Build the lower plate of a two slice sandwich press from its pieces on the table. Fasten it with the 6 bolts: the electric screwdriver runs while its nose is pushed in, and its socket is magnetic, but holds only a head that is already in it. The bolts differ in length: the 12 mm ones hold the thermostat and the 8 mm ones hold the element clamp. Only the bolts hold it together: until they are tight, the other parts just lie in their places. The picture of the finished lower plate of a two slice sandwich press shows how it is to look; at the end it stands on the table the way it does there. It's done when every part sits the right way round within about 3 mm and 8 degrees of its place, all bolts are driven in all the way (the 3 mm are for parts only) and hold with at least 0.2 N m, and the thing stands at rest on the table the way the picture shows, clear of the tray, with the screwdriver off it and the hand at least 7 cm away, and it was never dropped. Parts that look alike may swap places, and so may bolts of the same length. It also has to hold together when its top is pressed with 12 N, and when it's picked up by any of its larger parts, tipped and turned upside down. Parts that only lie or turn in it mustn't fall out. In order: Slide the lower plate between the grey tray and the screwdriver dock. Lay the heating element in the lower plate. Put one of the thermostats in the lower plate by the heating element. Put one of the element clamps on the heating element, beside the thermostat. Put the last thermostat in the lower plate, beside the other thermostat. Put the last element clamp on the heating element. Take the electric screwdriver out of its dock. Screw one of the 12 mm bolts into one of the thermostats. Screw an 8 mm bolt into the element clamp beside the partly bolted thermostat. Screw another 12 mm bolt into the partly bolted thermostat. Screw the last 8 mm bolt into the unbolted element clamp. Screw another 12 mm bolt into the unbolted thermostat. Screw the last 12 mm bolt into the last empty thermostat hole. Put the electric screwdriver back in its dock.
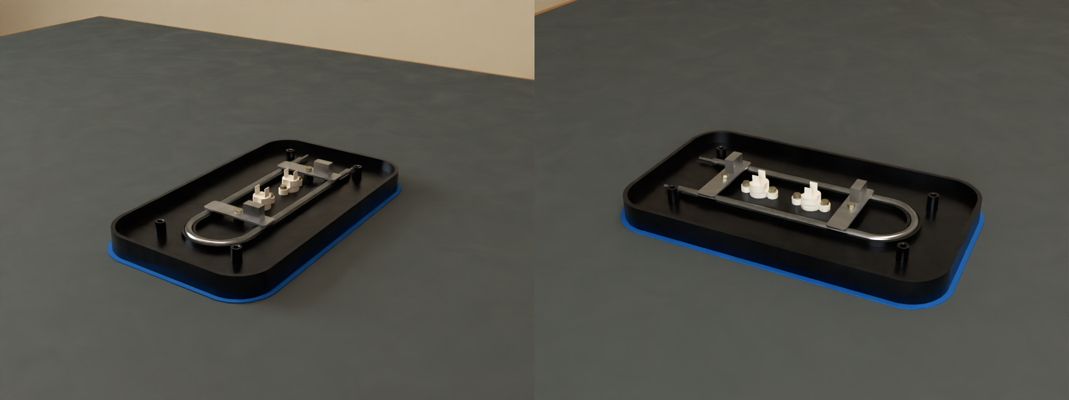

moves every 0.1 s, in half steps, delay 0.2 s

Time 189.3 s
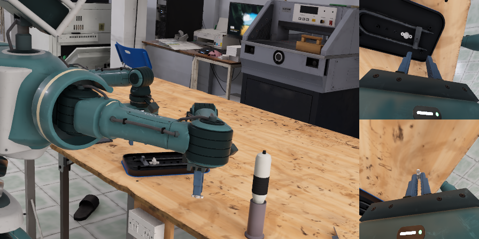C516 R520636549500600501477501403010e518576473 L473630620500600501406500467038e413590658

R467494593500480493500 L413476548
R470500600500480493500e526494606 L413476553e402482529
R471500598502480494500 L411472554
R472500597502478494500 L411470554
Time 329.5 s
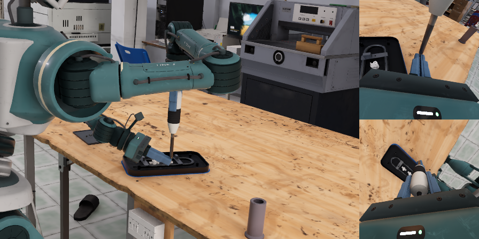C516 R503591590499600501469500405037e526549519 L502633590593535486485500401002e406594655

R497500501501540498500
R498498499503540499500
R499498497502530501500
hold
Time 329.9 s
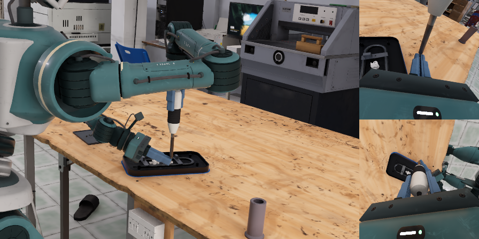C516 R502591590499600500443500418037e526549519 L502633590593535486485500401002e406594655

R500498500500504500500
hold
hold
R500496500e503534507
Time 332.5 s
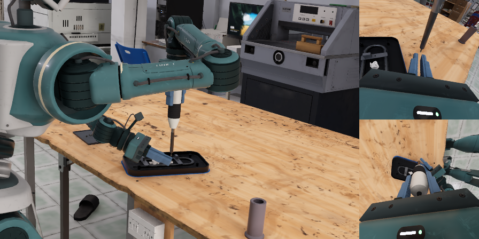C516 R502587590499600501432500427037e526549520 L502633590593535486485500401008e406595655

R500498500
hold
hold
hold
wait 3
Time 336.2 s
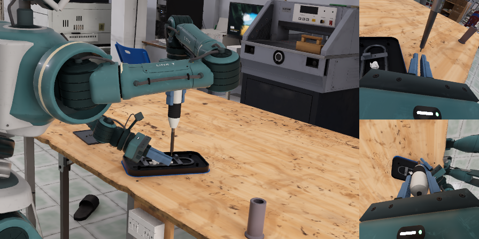C516 R502587590499600501432500427037e526548520 L502633590593535486485500401008e406595655

hold
hold
hold
hold
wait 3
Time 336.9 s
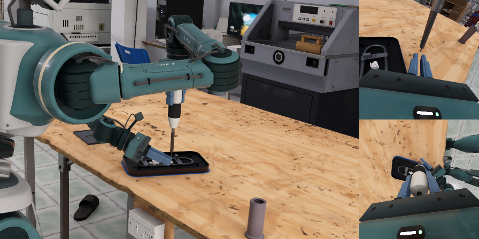C516 R502587590499600501432500427037e526548520 L502633590593535486485500401008e406595655

hold
hold
hold
hold
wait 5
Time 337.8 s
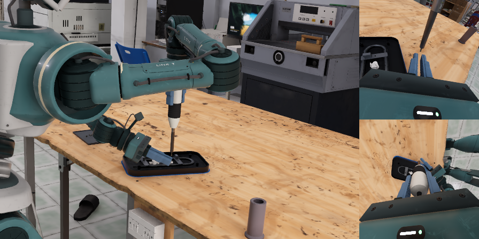C516 R502587590499600501432500427037e526548520 L502633590593535486485500401008e406595655

hold
hold
hold
hold
hold
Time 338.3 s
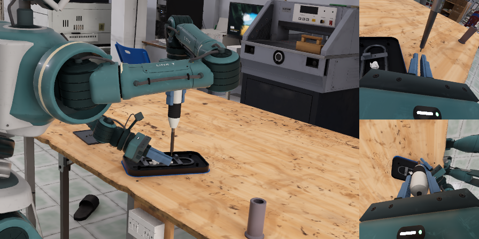C516 R502587590499600501432500427037e526548520 L502633590593535486485500401008e406595655

hold
hold
hold
hold
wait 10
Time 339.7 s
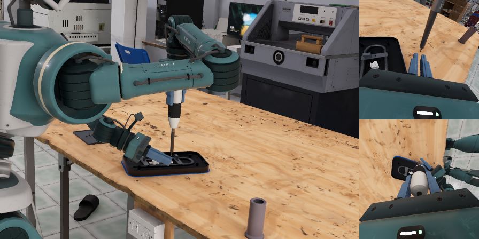C516 R502587590499600501432500427037e526548520 L502633590593535486485500401008e406595655

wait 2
L493498503499500502500
L476492508498498503500
L458488520490494508500
L444490545472486520500
R497498505 L438496572456478534500
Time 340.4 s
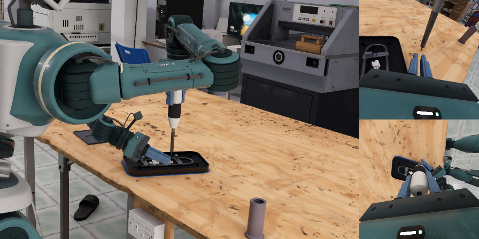C516 R503587590499600501432500427037e526548520 L500633591592536486485499401008e404594656

R487502520 L436500587445472543500
R475508538 L434504593443466546500
R459514559 L434504593443462546500
R448518571 L436504590445458547500
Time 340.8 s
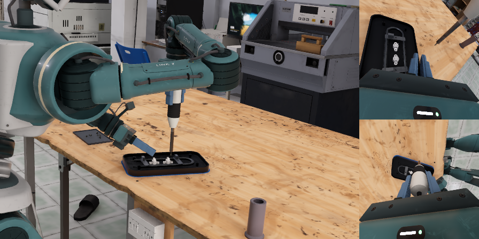C516 R502588591499600501432500427037e525548522 L487632604585551487503471404008e391586665

R445520576 L436502590449454548500
R453524572502500501500 L435502591454450549500
R466528552 L432502592455448550500
R479530529 L432502592460446550500
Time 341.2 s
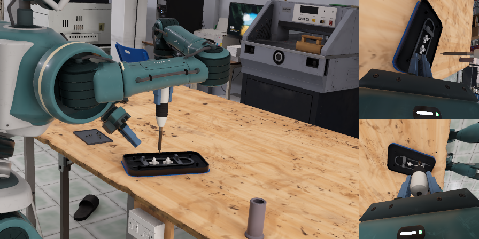C516 R492591605499600500432500427037e521549537 L474633623568571486543445429008e376571671

R490526512 L436500594465442549500
R495520504 L437502592470440550500
R497514501 L435502591474436547500e479478498
R498510499 L432500589478436548500
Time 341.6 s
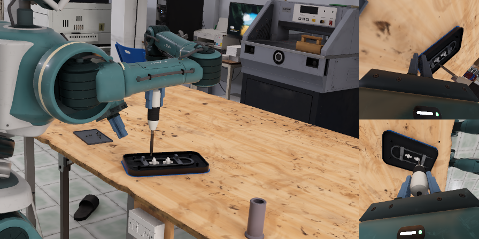C516 R487598613499600501432500427037e518552545 L460633642546587485582451470008e366561671

R500504500 L431498591483434548500
R500500500 L438504584485440545500
L452516566491452535500
L467530543496468524500
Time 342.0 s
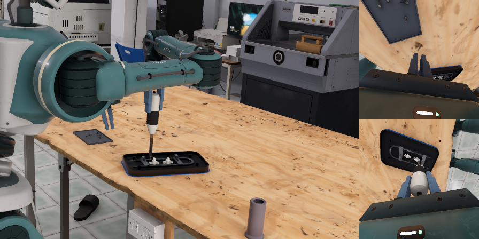C516 R486601613499600501432500427037e518553545 L445633661522597485597481518008e362557671

L481534521498484513500
L495528508e511502502
L499522502
L499514502
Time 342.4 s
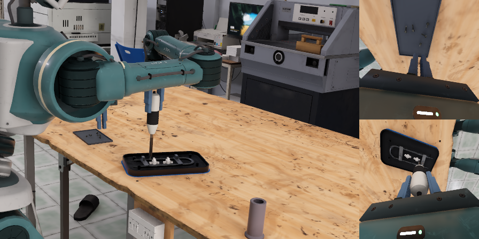C516 R486600613499600501432500427037e518553545 L438638671507598484590500543008e363558671

hold
hold
hold
hold
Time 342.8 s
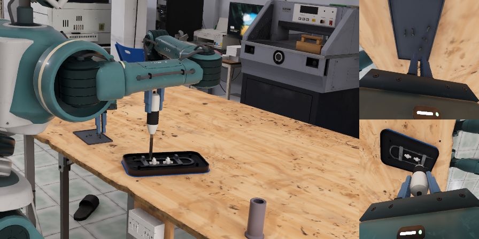C516 R486601613499600501432500427037e518553545 L437641671507598484590501543008e364559671

hold
hold
hold
hold
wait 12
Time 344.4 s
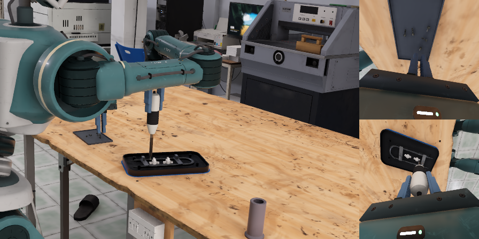C516 R486600613499600501432500427037e518553545 L437641671507599484590500543008e364559671

hold
hold
hold
hold
hold
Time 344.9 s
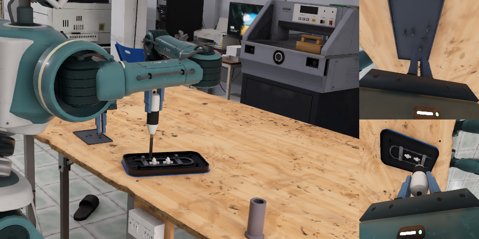C516 R486600613499600501432500427037e518553545 L437641671507599484590500543008e364559671

hold
hold
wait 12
L500502500
L500506500500502500500
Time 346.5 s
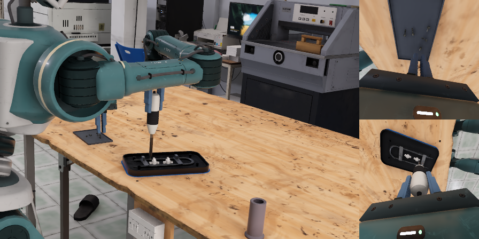C516 R486600613499600501432500427037e518553545 L437641671507599484590500543008e364559671

L499508502500504500500
L499508502
L497508501500502500500
L498508499500504500500
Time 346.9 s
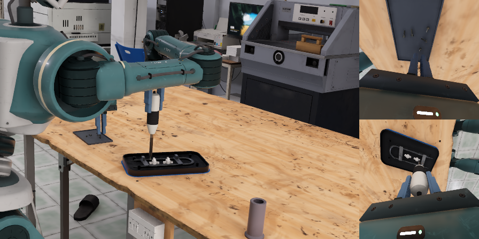C516 R486600613499600501432500427037e518553545 L437642671507598484591500541008e365559671

L497510501
L499510502500502500500
L499510502500502500500
L501508498
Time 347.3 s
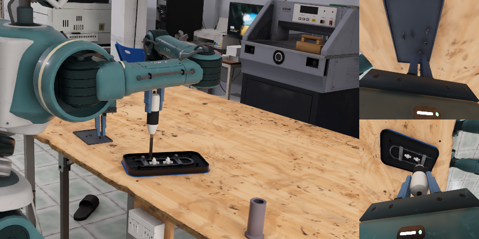C516 R486600613499600501432500427037e518553545 L437644671506598484592501540008e365560671

L499508497
L498508499
L497508501
L499506502
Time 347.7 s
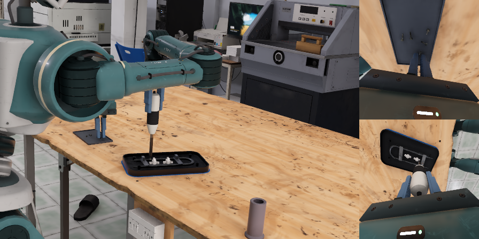C516 R486600613499600501432500427037e518553545 L437646671506598484592501539008e366561671

L500506500
L502506501
L500500500
hold
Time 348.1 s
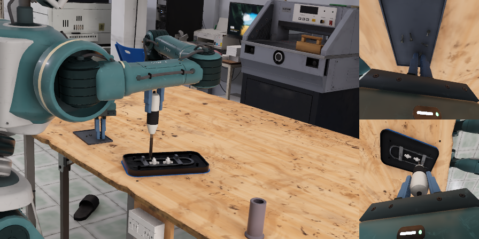C516 R486600613499600501432500427037e518553545 L437647671506598484592500539008e366561671

hold
hold
hold
hold
L500500500500500500497
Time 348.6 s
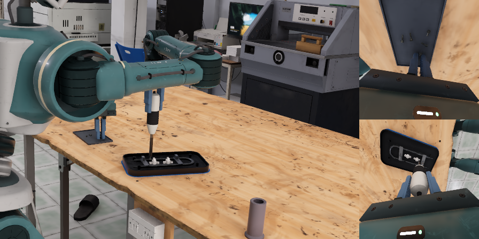C516 R486600613499600501432500427037e518553545 L437647671506598484592501539008e366561671

hold
hold
L500500500500500500497
hold
hold
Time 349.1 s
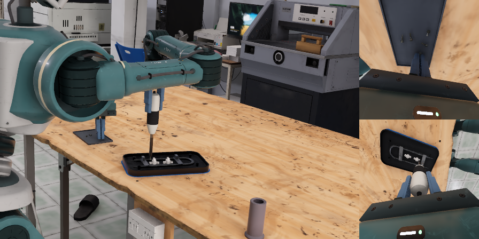C516 R486600613499600501432500427037e518553545 L437647671506598484592501539002e366561671

L500500500500500500504
hold
hold
hold
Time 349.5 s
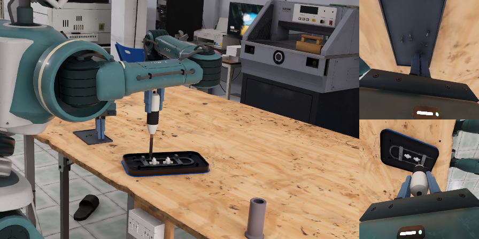C516 R486600613499600501432500427037e518553545 L437647671506598484592501539002e366561671

hold
hold
hold
hold
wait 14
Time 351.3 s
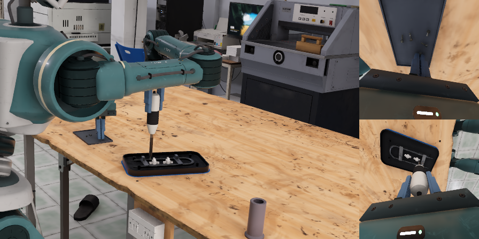C516 R486600613499600501432500427037e518553545 L437647671506598484592501539002e366561671

hold
hold
hold
hold
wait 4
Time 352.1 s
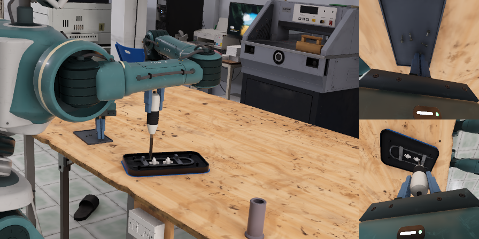C516 R486600613499600501432500427037e518553545 L437647671506598484592501539002e366561671

hold
hold
hold
hold
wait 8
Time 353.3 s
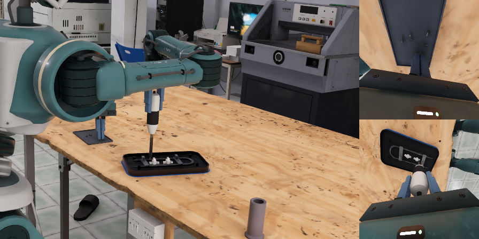C516 R486600613499600501432500427037e518553545 L437647671506598484592501539002e366561671

hold
hold
hold
hold
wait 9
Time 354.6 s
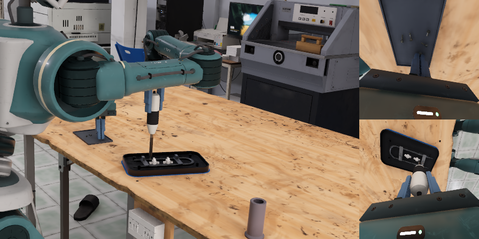C516 R486600613499600501432500427037e518553545 L437647671506598484592501539002e366561671

hold
hold
hold
hold
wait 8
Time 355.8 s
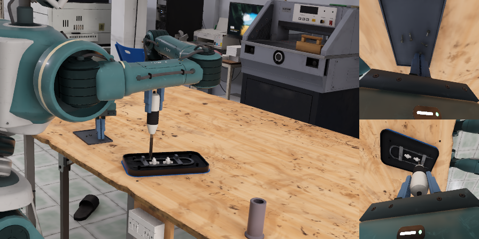C516 R486600613499600501432500427037e518553545 L437647671506598484592501539002e366561671

hold
hold
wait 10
R500498500
R501502498
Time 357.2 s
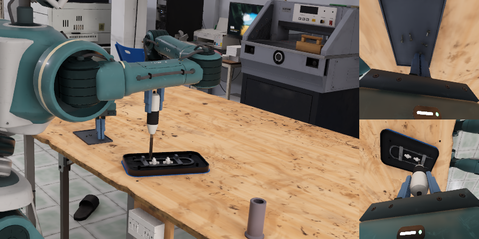C516 R486600613499600501432500427037e518553545 L437647671506598484592501539002e366561671

R501508498
R499510497
R499508497
R501504498
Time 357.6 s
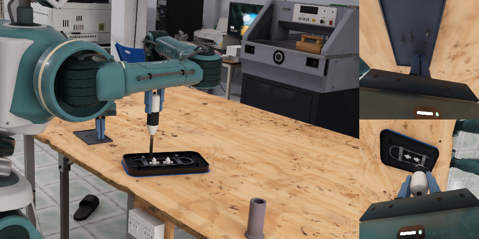C516 R486601613499600501432500427037e518553545 L437647671506598484592501539002e366561671

R500504500
R500498500
hold
hold
hold
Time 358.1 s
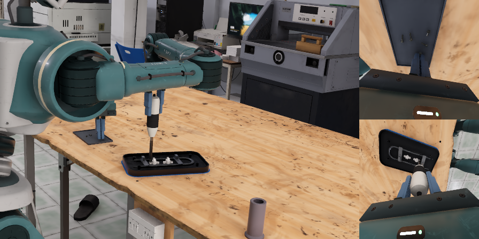C516 R486603612499600501432500427037e518554544 L437647671506598484592501539002e366561671

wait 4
R499498504
R499500504
R496500502
R497500498
hold
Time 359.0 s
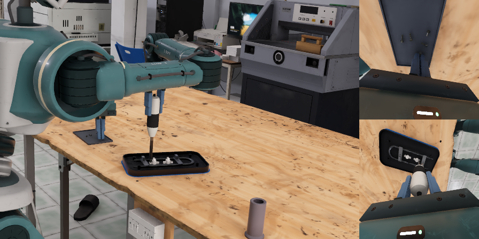C516 R486603613499600501432500427037e518554545 L437647671506598484592501539002e366561671

R501502496
R501500496
R502500497
R503500499
